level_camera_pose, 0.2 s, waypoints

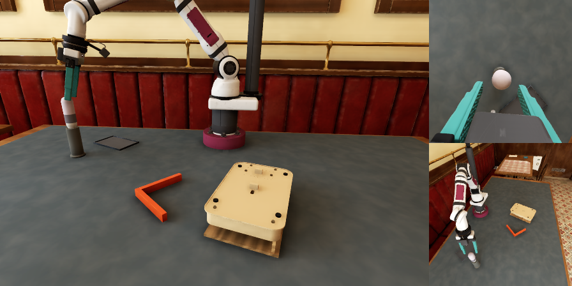R -453 126 749, -24 97 -8, -28 0 96, 55. Camera 334, 0 35 94, 100 -1 0
R387531437476597492472500596055

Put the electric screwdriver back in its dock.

R387528437476597492472500596055
